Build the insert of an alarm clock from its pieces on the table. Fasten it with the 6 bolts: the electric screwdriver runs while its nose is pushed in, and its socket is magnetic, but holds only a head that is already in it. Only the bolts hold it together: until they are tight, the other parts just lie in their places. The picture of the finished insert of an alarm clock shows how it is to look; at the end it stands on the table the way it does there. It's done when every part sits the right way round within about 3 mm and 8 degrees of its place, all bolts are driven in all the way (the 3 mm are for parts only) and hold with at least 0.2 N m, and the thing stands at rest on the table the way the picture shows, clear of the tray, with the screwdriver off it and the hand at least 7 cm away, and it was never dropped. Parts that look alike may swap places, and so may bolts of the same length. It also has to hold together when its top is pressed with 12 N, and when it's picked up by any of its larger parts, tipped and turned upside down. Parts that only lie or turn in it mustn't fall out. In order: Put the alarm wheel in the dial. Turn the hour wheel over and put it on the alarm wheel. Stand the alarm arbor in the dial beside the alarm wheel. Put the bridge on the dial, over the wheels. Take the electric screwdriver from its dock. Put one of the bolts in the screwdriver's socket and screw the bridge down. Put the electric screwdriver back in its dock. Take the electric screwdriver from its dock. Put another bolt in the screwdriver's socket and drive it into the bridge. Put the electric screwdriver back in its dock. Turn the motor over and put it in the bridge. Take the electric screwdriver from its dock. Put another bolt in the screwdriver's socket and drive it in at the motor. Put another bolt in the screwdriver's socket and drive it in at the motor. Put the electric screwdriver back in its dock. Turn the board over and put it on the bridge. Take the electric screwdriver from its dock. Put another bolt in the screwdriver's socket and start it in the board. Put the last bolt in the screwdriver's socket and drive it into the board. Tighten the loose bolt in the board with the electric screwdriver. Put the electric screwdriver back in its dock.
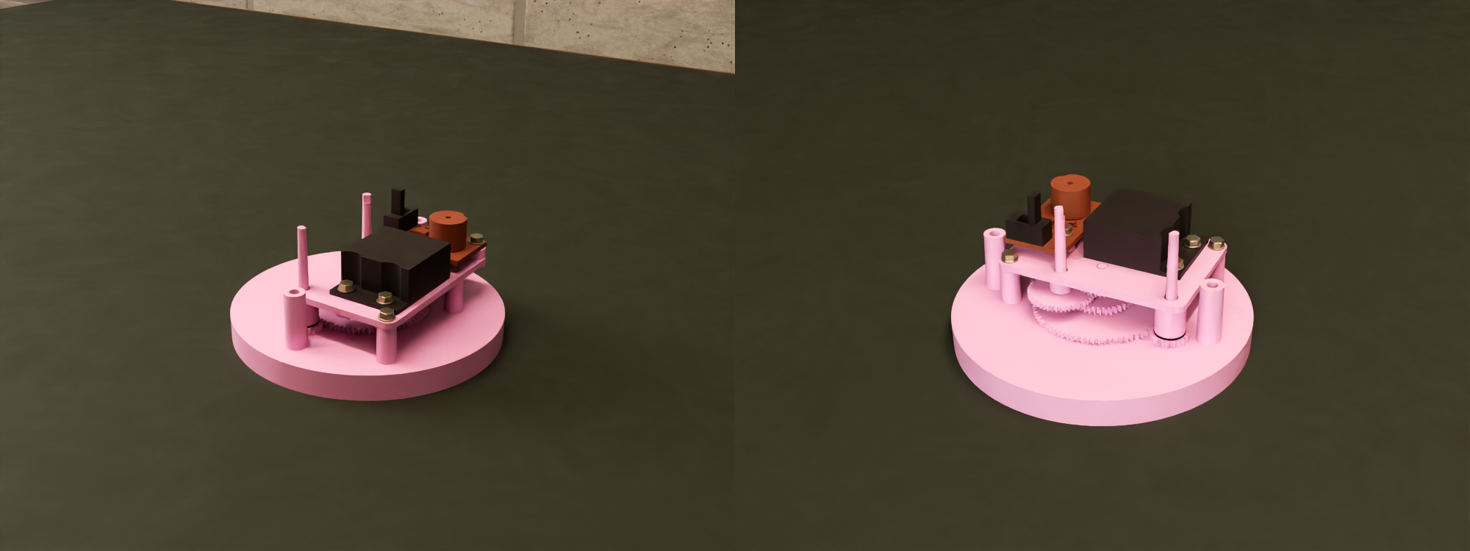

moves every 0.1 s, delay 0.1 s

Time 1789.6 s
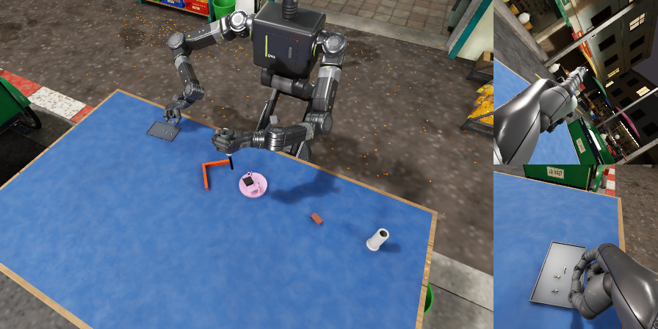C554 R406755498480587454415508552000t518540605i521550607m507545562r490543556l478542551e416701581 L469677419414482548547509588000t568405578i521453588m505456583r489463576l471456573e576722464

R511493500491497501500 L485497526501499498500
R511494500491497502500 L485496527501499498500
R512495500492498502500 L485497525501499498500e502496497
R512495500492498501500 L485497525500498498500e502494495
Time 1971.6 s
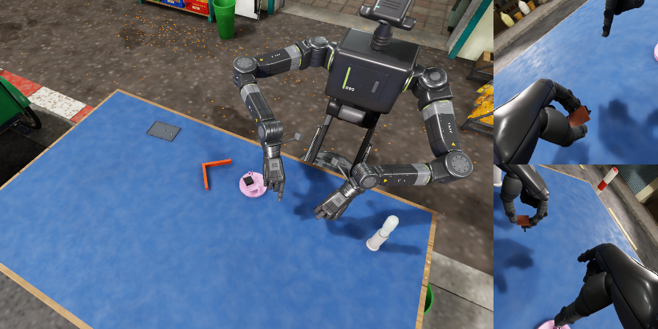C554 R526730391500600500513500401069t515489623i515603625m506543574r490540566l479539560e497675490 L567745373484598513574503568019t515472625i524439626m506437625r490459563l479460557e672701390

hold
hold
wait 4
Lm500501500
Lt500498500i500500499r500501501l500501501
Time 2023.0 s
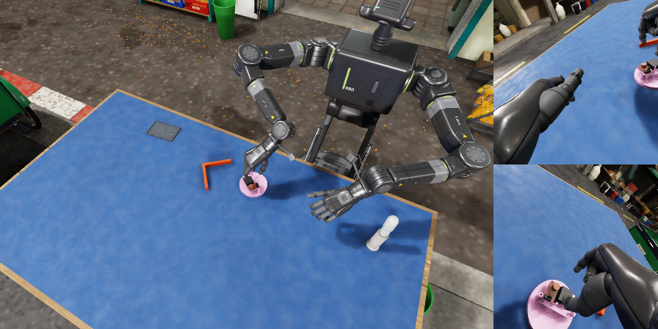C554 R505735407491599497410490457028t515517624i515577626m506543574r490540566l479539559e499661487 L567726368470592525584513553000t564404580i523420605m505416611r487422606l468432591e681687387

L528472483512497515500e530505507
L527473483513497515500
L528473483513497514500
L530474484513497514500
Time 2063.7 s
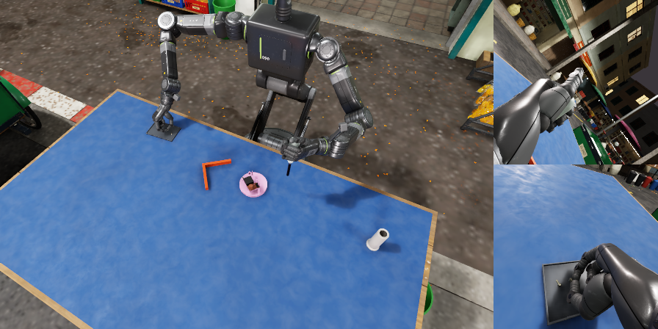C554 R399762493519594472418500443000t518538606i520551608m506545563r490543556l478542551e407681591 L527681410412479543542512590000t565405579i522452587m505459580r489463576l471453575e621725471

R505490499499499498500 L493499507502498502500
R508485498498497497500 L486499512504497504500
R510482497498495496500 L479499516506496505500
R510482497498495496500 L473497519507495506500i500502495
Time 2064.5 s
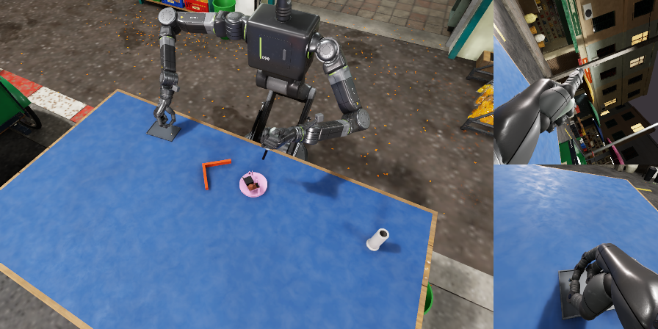C554 R407751490533589469425505434000t519538606i520551608m506545563r490543556l478542551e407678595 L506679424414456525528499596000t565405579i522452586m505460580r489463575l471453575e618728471

R512487496497494494500 L462498527510492509500
R514486495497494495500 L461499528510492509500m500500494r499500495
R515486495497494495500 L461498529510492509500
R514485495497494494500 L462498527511492509500
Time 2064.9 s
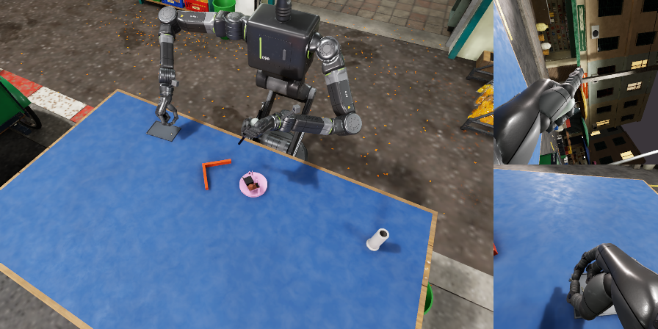C554 R412745488543585469432508428000t519538606i520551608m506545563r490543556l478542551e407677596 L490679435419442508518488598000t565405579i522452586m505460580r489463575l471453575e603731469

R514485494497494494500 L463496526511492509500l500501499
R514486494497494494500t502506497 L464496525510492510500
R514487494497494494500 L465495525510492510500
R514486494497494494500 L465495526510493509500l500501498e438512529
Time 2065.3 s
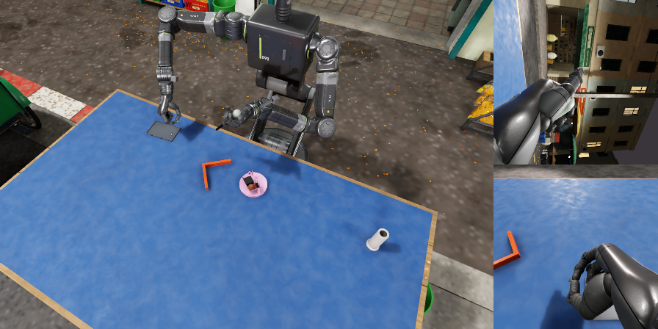C554 R418740486553579469439510422000t519538606i520551608m506545563r490543556l478542551e407676595 L475677445428431489509475596000t565405579i522453586m505461579r489464575l471454575e577740477

R513486495497494495500 L465495525510493509500
R514486495497494495500 L469497521509494508500e450499523
R515487496497494494500 L475499517507496506500e465493510
R516486495497494494500 L482502512504498503500m500500495e478490499
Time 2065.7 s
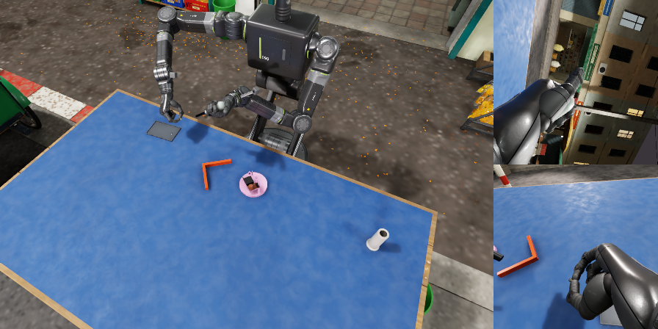C554 R423734483561573471447511416000t519538606i520551608m506545563r490543556l478542551e407676594 L461677454438426475504464593000t565405579i522453586m505461579r489464575l471455575e557741487

R515486493497494494500 L486506509502499501500e487490494
R513488494497495495500 L489507507e491491493
R511489495497496495500 L491507506i500501495m500500494e493493494
R508492497498497497500 L495505504
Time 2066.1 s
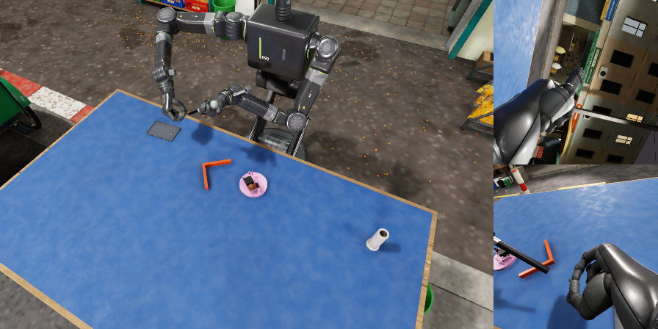C554 R429729481569567473455511412000t519538606i520551608m506545563r490543556l478542551e407677592 L456680457439426473504463593000t565405579i522453586m505461579r489464575l471455574e553737484

L499501502
Li500501495
hold
Lr500500495
L501498500500500501500
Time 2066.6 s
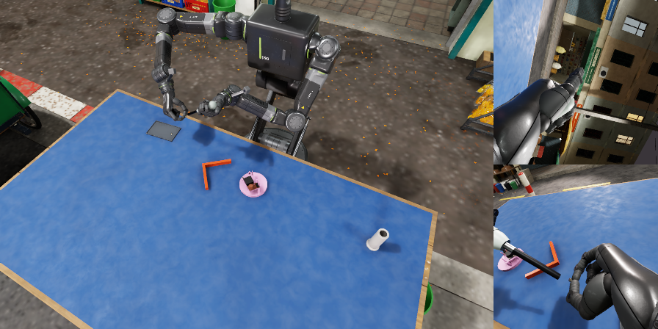C554 R430728480570566473455511411000t519538606i520551608m506545563r490543556l478542551e406677592 L455681457438426473504463593000t565405579i522453586m505461579r489464574l471455574e553737484

hold
Li500501495
L502498501
hold
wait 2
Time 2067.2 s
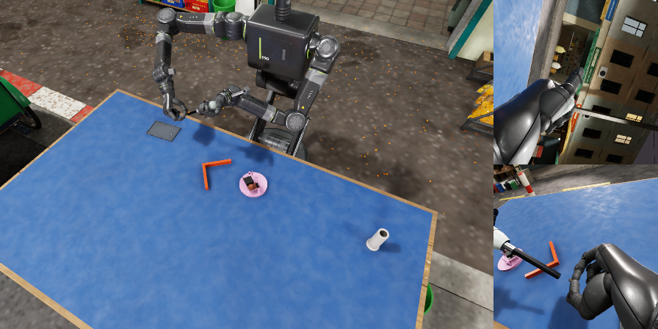C554 R429729480570566473455511411000t519538606i520551608m506545563r490543556l478542551e406677592 L456681457439426473504463593000t565405579i522453586m505461578r489464574l471455574e553737484

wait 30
L499500502500499500500e497496497
L497502503499498500500e496494495
L497504503e496493495
L497504504499499500500
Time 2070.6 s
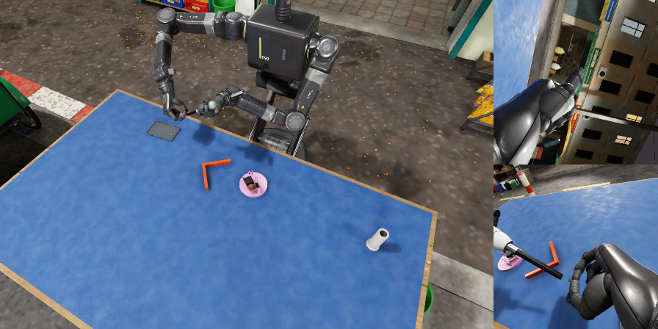C554 R429729480570566473455511411000t519538606i520551608m506545563r490543556l478542551e406677592 L454682458439425473502464593000t565405579i522453586m505461578r489464574l471455574e552735483

R502498500 L499501503499499500500e497496497
hold
hold
L501499500
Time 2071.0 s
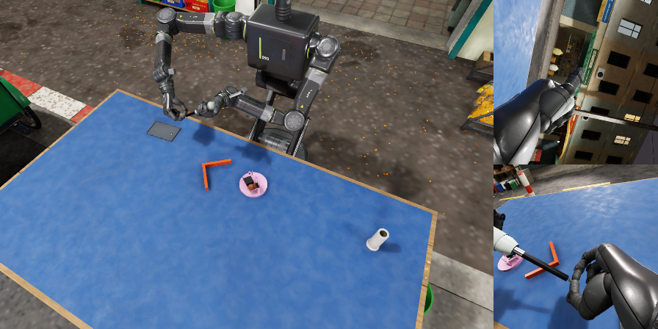C554 R430728480570566473455511411000t519538606i520551608m506545563r490543556l478542551e406677591 L454683459440425473502465594000t565405579i522453586m505461578r489464574l471455574e552734482

hold
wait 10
Ri500495497
hold
hold
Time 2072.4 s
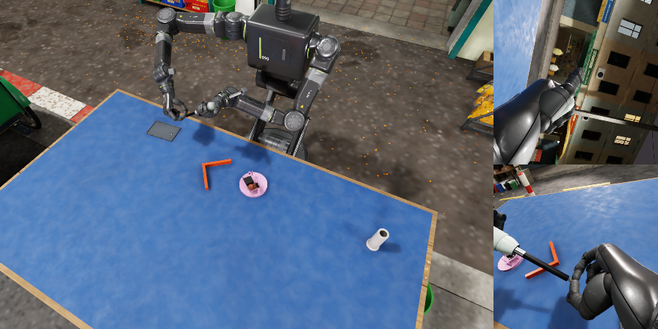C554 R430728480570566473455511411000t519538606i520551608m506545563r490543556l478542551e406677592 L454683459440425473502465594000t565405579i522453586m505461578r489464574l471455574e552734482

hold
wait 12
Rt500506496
hold
hold
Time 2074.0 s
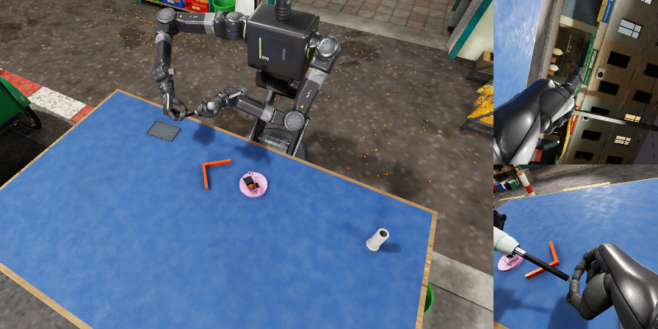C554 R430728480570566473455511411000t519538606i520551608m506545563r490543556l478542551e406677591 L454683459440425473502465594000t565405579i522453586m505461578r489464574l471455574e552734482

hold
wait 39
L502497500e500497496
hold
L501499501e499494493
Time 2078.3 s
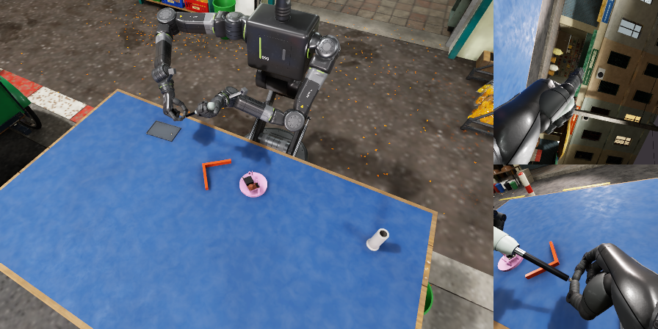C554 R430728480570566473455511411000t519538606i520551608m506545563r490543556l478542551e406677591 L454683459439425473502465594000t565405579i522453586m505461578r489464574l471455574e552734481

hold
L500500501e498493493
L500500502500500500500e498492493
Le498492493
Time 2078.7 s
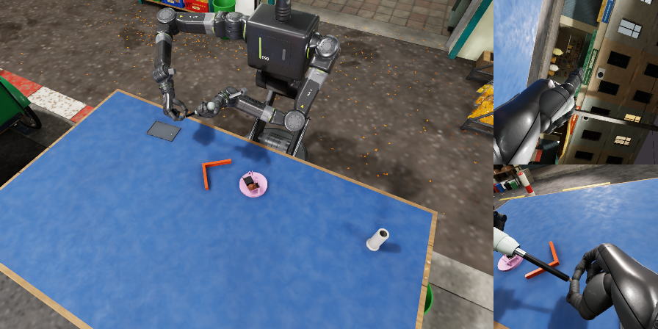C554 R430728480570566473455511411000t519538606i520551608m506545563r490543556l478542551e406677592 L453684459439425473502465594000t565405579i522453586m505461578r489464574l471455574e551731478

hold
hold
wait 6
Rt499506496
hold
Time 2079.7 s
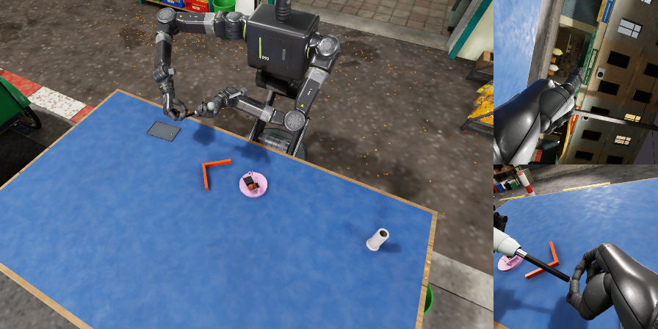C554 R430728480570566473455511411000t519538606i520551608m506545563r490543556l478542551e406676591 L453684459439425473501465594000t565405579i522453586m505461578r489464574l471455574e551730477

hold
hold
hold
hold
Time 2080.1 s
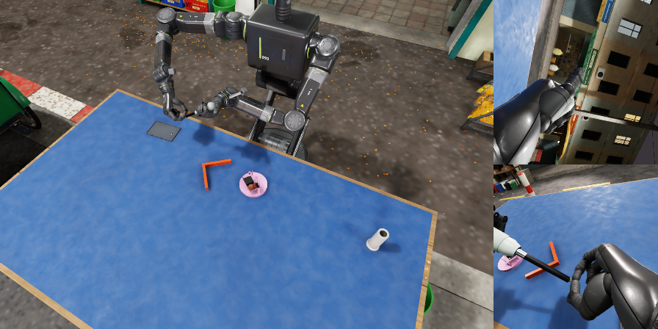C554 R430728480570566473455511411000t518538606i520551608m506545563r490543556l478542551e406676591 L453684459439425473501465594000t565405579i522453586m505461578r489464574l471455574e551730477

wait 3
Le499497497
Rt501506496 L501497501498502501500e500492491
L501497502496505503500
L501497502494506504500
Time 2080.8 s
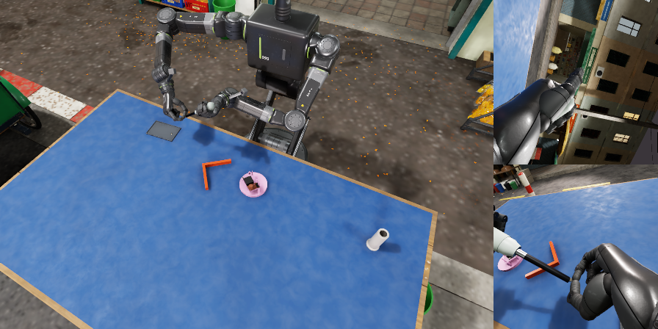C554 R430728480570566473455511411000t518538606i520551608m506545563r490543556l478542551e406677592 L453683460440423477505468595000t565405579i522453586m505461578r489464574l471455574e552728474

L500498503494506504500
L501497503494506504500i500501495
L502498503494506504500
L503497504493507504500
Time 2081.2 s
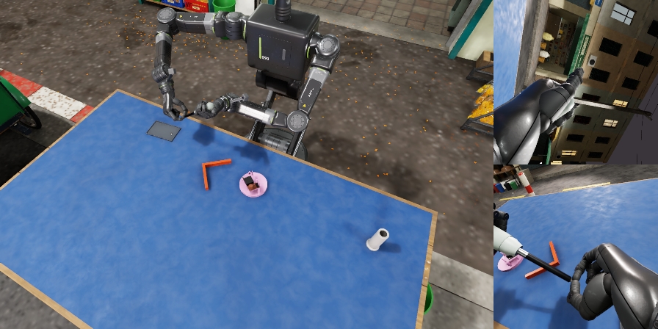C554 R429728480570566473455511411000t518538606i520551608m506545563r490543556l478542551e406677592 L453683461443419489515477596000t565405579i521454586m505462578r489465574l471455574e554727471

L503497504494507504500e504493491
L503497503494506504500
Rt500506497 L503497503494506504500
L503497504494506504500
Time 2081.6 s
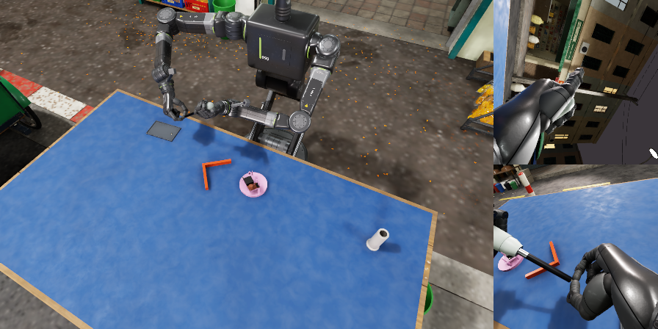C554 R430728480570566473455511411000t519538606i520551608m506545563r490543556l478542551e406677592 L454683463447415502525487596000t565405579i521454586m505462578r489465574l471455574e556725468

L503497504494506504500
L503497503494507504500
L503498502494507504500i500501495m500500494
L503498502494506504500
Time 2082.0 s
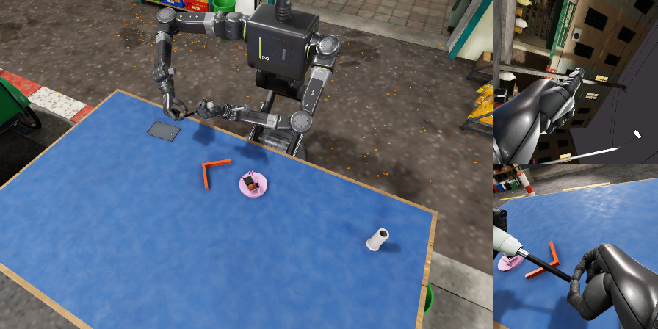C554 R430728480570566473455511411000t519538606i520551608m506545563r490543556l478542551e406677592 L455683465453413515535497594000t565405579i521454585m505462578r489465574l471455574e558723466

L503498502494506503500
L502498502496504502500
hold
hold
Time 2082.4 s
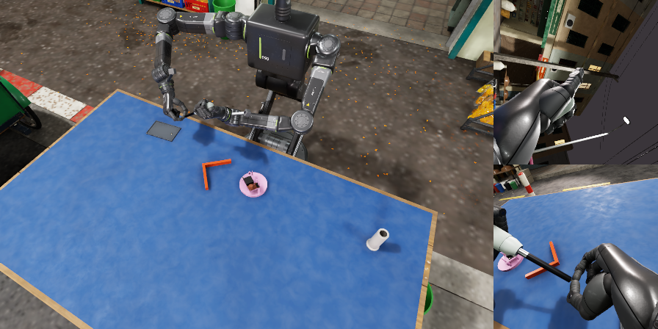C554 R430728480570566473455511411000t518538606i520551608m506545563r490543556l478542551e406677592 L455683466457413522540503592000t566405579i521454585m505462578r489465574l471455574e558721464

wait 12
Ri500496498
Rt500504497i500497498
Rt500503498i500498499m500500501
Rr500499501l501499501
Rt500502499i500499500m500499503r500499502l501499502
Rm500499503r500499503
Rm500499503l500499502
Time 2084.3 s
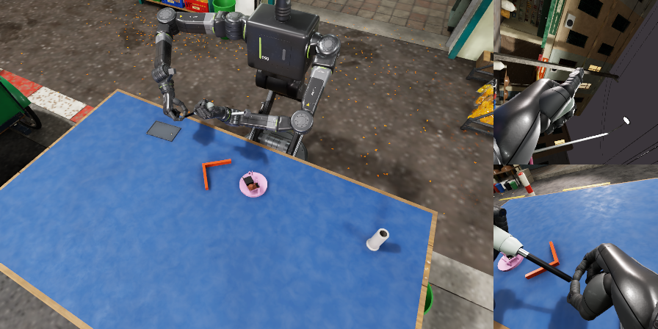C554 R430728480570566473455511411000t518538606i519551608m507544566r490542558l478541553e406677592 L455683466457413522540503592000t566405579i521454585m505462578r489465574l471455574e558721464

Rm500500503r500499502l500499502
Rt500501499i500499499r500499502
Rm500500502l501500502 L502497500
Rr500500502 L503496500
Rm500500501 L504495500
Rm500500501 L505495499
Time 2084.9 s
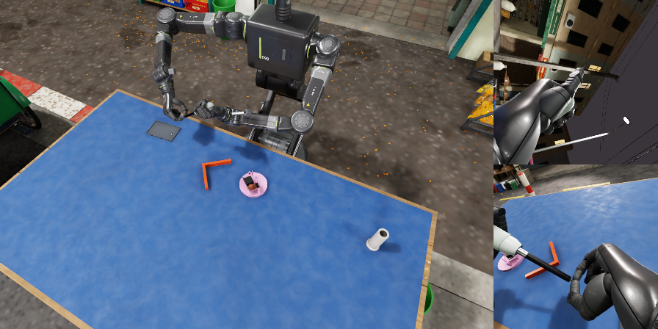C554 R430728480570566473455511411000t518538606i519551608m507544568r490541561l479540556e406677592 L456682465457413522540503592000t566405579i521454585m505462578r489465574l471455574e558721464

L505495499
L505495499
Rm500500501l500499500 L504496499
L503496499
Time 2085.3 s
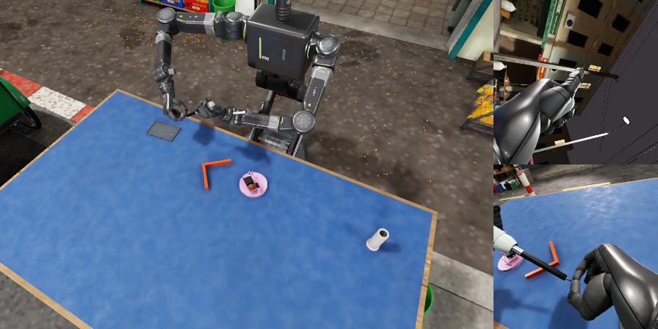C554 R430728480570566473455511411000t518539605i519551607m507544569r490541562l479540556e406677592 L457681465457413522540503592000t566405579i521454585m505462578r489465574l471455574e560721463

Rt499500500
hold
hold
hold
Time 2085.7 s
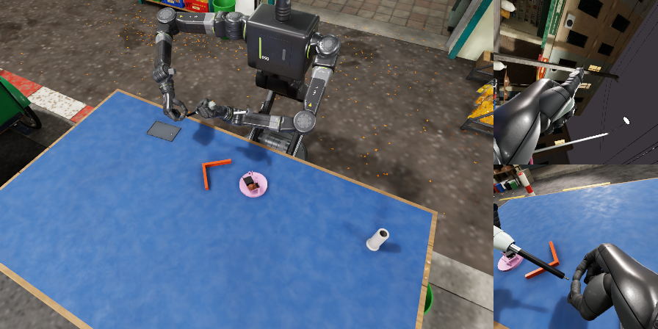C554 R430728480570566473455511411000t517539605i519551607m507543570r490541562l479539556e406677592 L457681464457413522540503592000t566405579i521454585m505462578r489465574l471455574e560720463

L502498501
hold
hold
hold
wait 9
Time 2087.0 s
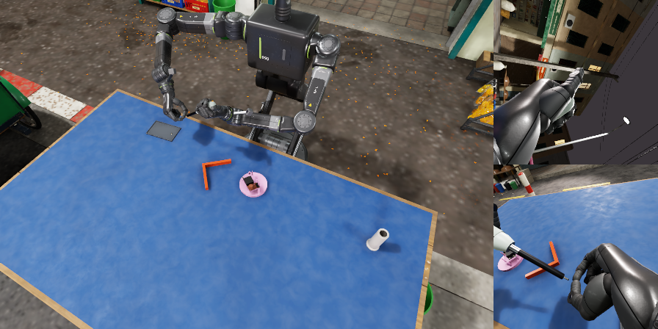C554 R430728480570566473455511411000t517539605i519551607m507543570r490541562l479539556e406677592 L458681464457413522540503592000t566405579i521454585m505462578r489465574l471455574e560720463

hold
hold
hold
hold
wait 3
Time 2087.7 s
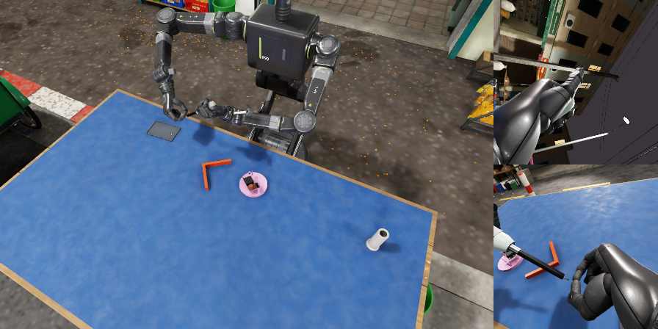C554 R430728480570566473455511411000t517539605i519551607m507543570r490541562l479539556e406677592 L458681464457413522540503592000t566405579i521454585m505462578r489465574l471455574e560720463

hold
hold
hold
hold
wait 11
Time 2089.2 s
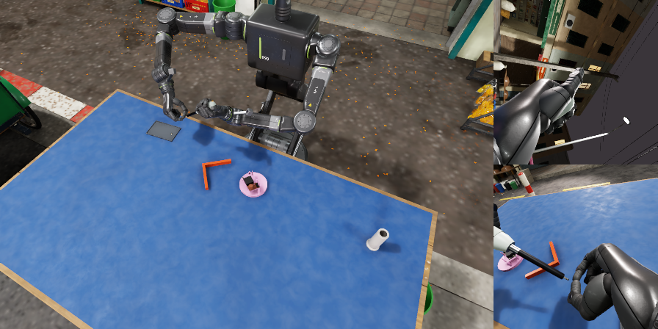C554 R430728480570566473455511411000t517539605i519551607m507543570r490541562l479539556e406677592 L458681464457413522540503592000t566405579i521454585m505462578r489465574l471455574e560720463

hold
hold
hold
hold
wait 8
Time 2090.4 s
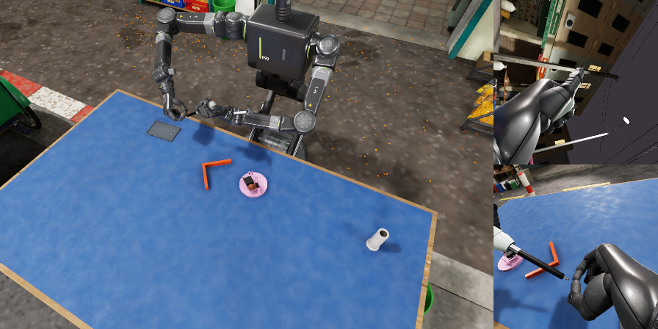C554 R430728480570566473455511411000t517539605i519551607m507543570r490541562l479539556e406677592 L458681464457413522540503592000t566405579i521454585m505462578r489465574l471455574e560720463

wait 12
Lr500499495
hold
hold
hold
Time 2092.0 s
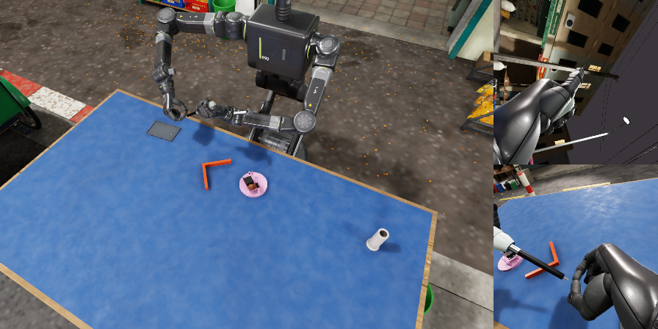C554 R430728480570566473455511411000t517539605i519551607m507543570r490541562l479539556e406677592 L458681464457413522540503592000t566405579i521454585m505462578r489465573l471455574e560720463

hold
hold
Li500501495
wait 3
Ll500501498
hold
Lr500499495
hold
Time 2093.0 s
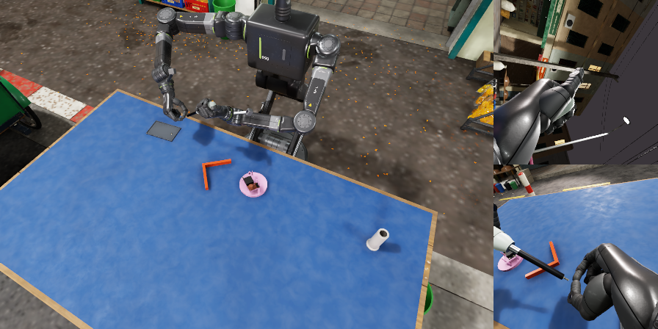C554 R430728480570566473455511411000t517539605i519551607m507543570r490541562l479539556e406677592 L458681464457413522540503592000t566405579i521454585m505462578r489465573l471456574e560720463

hold
Lr500499495
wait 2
Rt501503499i501496498l500500501
R501498502t501509495i502491494m500500499l500501500 L502497500
R499498503t502516490i503485489m500501498r500500498l500501498 L504496499
R497496503t503519488i504483487m500500497r500500497l501501498 L506494498e503495496
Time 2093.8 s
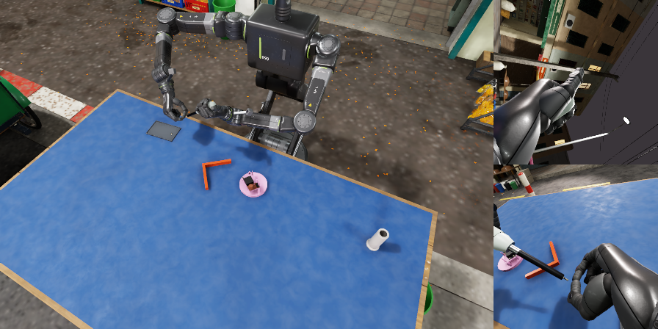C554 R429728481570566473455511411000t518539605i520550607m507544569r490541562l478540556e407677592 L458680464457413522540503592000t566405579i521454585m505463577r489465573l471456574e561720463

R495493503m500500497l501501498 L508492497
R493489504t503519488m500500497r500501497l500501498 L509490495
R495489503t503518490i503485490r500500498 L509490493
R503494498500499502500t503504508i499499508m500500502r500500501l501499501 L509493494499501499500
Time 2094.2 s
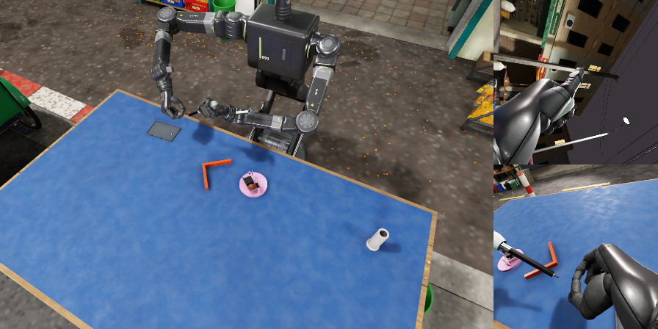C554 R427726482570566473455511411000t517540606i520549607m507544565r490542558l479541553e407676594 L461678462457413522540503592000t566405579i521454585m505463577r489465573l471456573e563718460

R514499492501499504500t500474520i495533520m500499505r500500504l501499504 L509498493497501497500
R524501485501498507500t498455517i495552516r500499504l500498506e497493482 L510502490496501495500
R532501480501498510500t498456508r500497504l500499504 L512503485495501493500
R539501476501497512500t498472499i501525497m499500505r500498504 L517502480494502491500
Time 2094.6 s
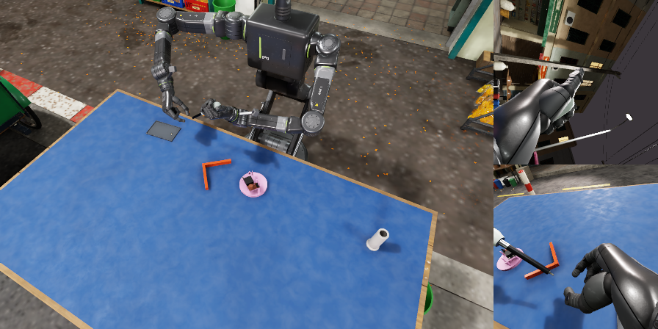C554 R432726478565571475456509410042t516509627i514590628m507543570r490541562l479539558e406674587 L464678459452416526541505591000t566405579i521454585m505463577r489465573l471456573e571715457

R543503475501497512500t499487497i501508498r500500502l500500502 L520503477493502490500
R544505474501497513500r500501501l500500501e500491454 L521503476492502489500e534479483
R543506474501497513500m500501501r500501501 L521504476491502488500
R543506473501497513500 L522504475491502488500
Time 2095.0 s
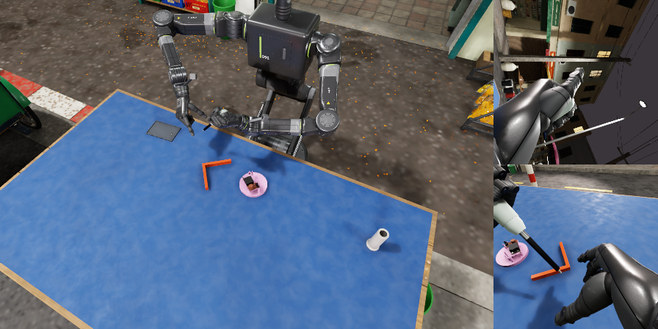C554 R449729467553583480460503409068t515490624i515604624m506543574r490540565l479539559e406671568 L471681449441427536545508589000t566405579i521454585m505463577r489465573l471456573e585707450

R543505472501498513500 L523504475492503489500
R544506472501498513500e516499441 L522505475492503489500
R544505472501497513500 L521505475491502488500e525472494
R543505473501497514500 L520504475491502488500i500501495
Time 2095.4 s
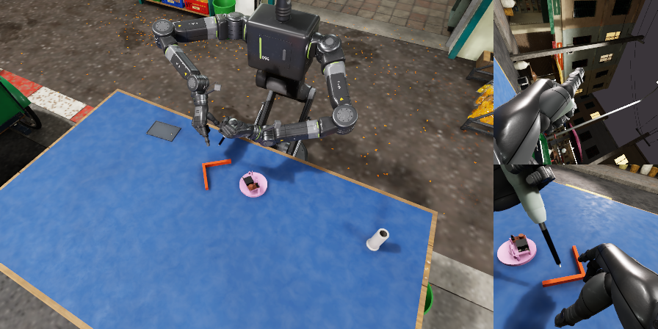C554 R467732455538591484463498407069t515490623i515604624m506544574r490540566l479539559e412670544 L479684439432443546550510586000t566405579i521454585m505463577r489466573l471456573e597697447

R543505474501497513500 L521502476491502488500
R543506474501497513500 L521505476491503487500
R542504474501497513500e541496449 L521503476491503488500
R544505474501497513500 L520502475492502488500m500500494
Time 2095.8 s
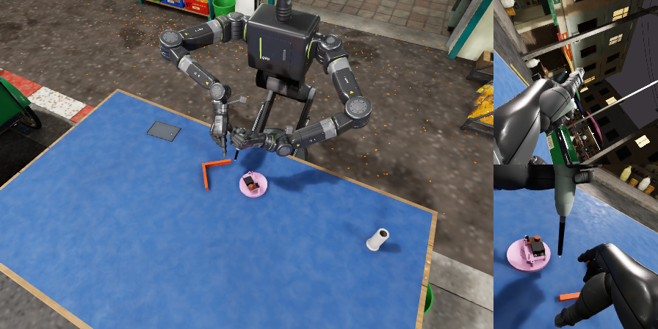C554 R484735443520597487468494405069t515490623i515604624m506544574r490540566l479539559e426669522 L487687428425462555555512583000t566405579i521455585m505463577r489466573l471456573e605686446

R544505476501497513500 L518502478493502489500
R541505478501497512500e550498463 L513503484494502492500
R535506481501497510500 L508507490495501494500
R522511488500498507500 L503511496497501496500r499499495
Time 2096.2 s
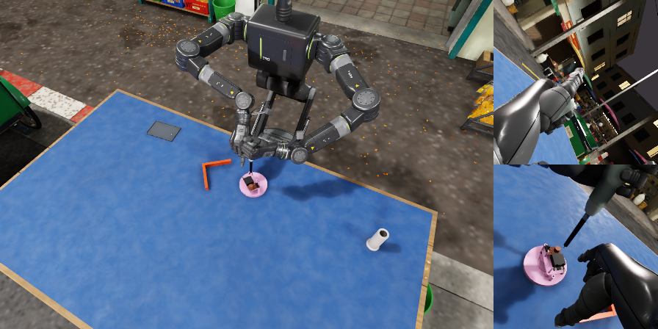C554 R501738432503599490474491404069t515490623i515604624m506544574r490540566l479539559e446668506 L494690419423477559558512580000t566405579i521455585m505463577r489466573l471456573e607679446

R510516494 L501514499
R503516498499500501500 L499512502499500499500
R500513500 L499508502
R500507502 L499503502r500499495
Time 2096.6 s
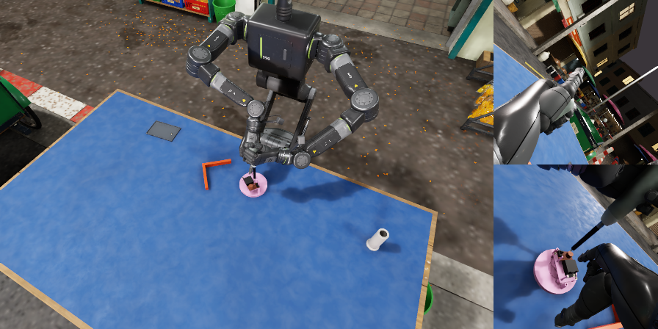C554 R505744429498600490476490403069t515490623i515604624m506544574r490540566l479539559e450673503 L495696418423480560559511580000t566405579i521455585m505463577r489466572l471456573e606681446

hold
L500498502499500499500
hold
hold
